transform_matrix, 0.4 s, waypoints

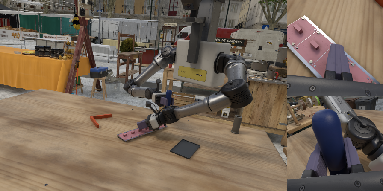R 363 48 164, 26 96 3, 96 -26 0, 31. L 530 5 45, 50 -72 -48, -82 -57 0, 0. Base. Camera 1240 689 501, -69 -66 -28, -71 70 9
right matrix: -0.003 0.965 0.263 0.363 -0.026 -0.263 0.964 0.048 1.000 -0.004 0.026 0.164; gripper: 0.031
left matrix: 0.276 -0.823 0.497 0.530 -0.397 -0.568 -0.721 0.005 0.875 0.001 -0.483 0.045; gripper: 0.000
base: 0.000 0.000 0.000

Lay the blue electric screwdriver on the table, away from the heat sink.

right matrix: -0.002 0.964 0.266 0.363 -0.017 -0.266 0.964 0.048 1.000 -0.002 0.017 0.169; gripper: 0.000
left matrix: 0.281 -0.821 0.497 0.528 -0.398 -0.571 -0.718 0.005 0.873 0.004 -0.487 0.042
